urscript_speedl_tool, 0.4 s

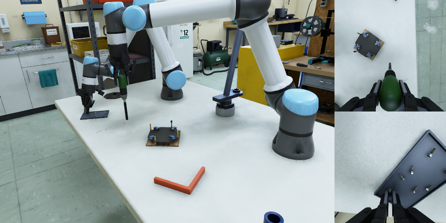R -485 505 1298, -20 97 -17, 68 1 -74, 6. L -201 262 995, 0 100 0, -88 0 -48, 36. Camera 1295, -2 38 92, 100 5 0

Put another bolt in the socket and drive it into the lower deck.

speedl(in_tool([-0.001, 0.000, -0.002, 0.00, 0.00, 0.00]), a=5) # right
rq_move(254) # right
speedl(in_tool([0.000, 0.000, 0.000, 0.00, 0.00, 0.00]), a=5) # left
rq_move(176) # left
